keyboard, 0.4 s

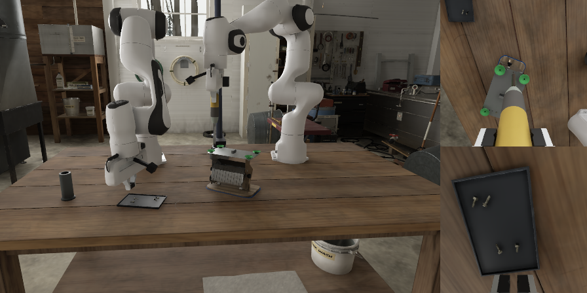R -306 406 969, 7 100 -1, -29 1 -96, 7. L -19 127 1146, -1 100 0, 12 0 99, 32. Camera 473, 0 27 96, 100 -1 0

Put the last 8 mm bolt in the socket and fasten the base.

R> a4 f19 s3 i1 e1 j3 z2 L> x31
